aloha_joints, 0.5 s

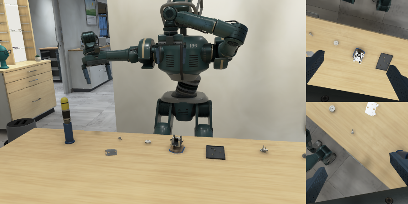R joints 44 85 -21 112 -75 97 -25, 379 -383 294, 17 26 -95, 80 -59 -2, 110. L joints 109 8 -73 94 -69 107 -88, 351 -32 380, 0 0 -100, 0 100 0, 110. Torso joints 369. Base. Camera 1528 118 530, -94 -19 -28, -19 98 -3
[1.910, 0.142, -1.279, 1.633, -1.198, 1.871, -1.544, 1.00, 0.767, 1.487, -0.362, 1.951, -1.310, 1.699, -0.442, 1.00, 0.369, 0.000, 0.000, 0.000]

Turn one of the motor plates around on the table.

[1.893, 0.144, -1.282, 1.648, -1.211, 1.864, -1.537, 1.00, 1.323, 1.309, -0.915, 1.954, -1.429, 1.717, 0.195, 1.00, 0.375, 0.000, 0.000, 0.000]
